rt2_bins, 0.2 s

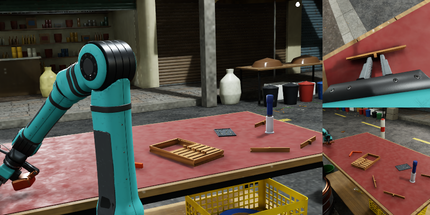R 572 259 24, 30 56 -77, 88 -47 0, 24. Base. Camera -815 353 532, 85 -50 -19, -51 -86 -5

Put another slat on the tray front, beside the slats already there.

0 129 130 124 128 128 128 200 128 128 128
